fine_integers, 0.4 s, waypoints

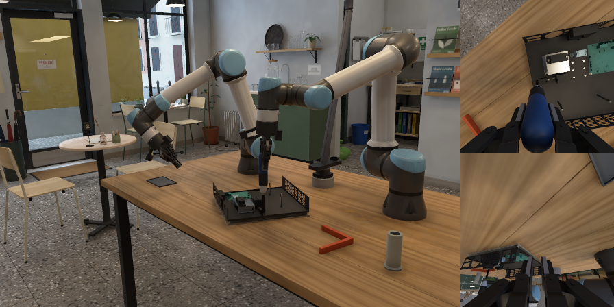R 526 -405 136, -42 50 -76, -77 -64 0, 12. L 470 110 216, 6 -4 -100, -61 -79 0, 32. Camera 1423 1109 567, -61 -76 -22, -78 63 -3
52558,-40477,13551,-24417,11424,9085,1200,47008,10971,21643,29508,-10037,1135,3231

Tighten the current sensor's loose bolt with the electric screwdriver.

52559,-40484,13548,-24417,11423,9087,1200,46960,10961,21182,29485,-10040,1132,0
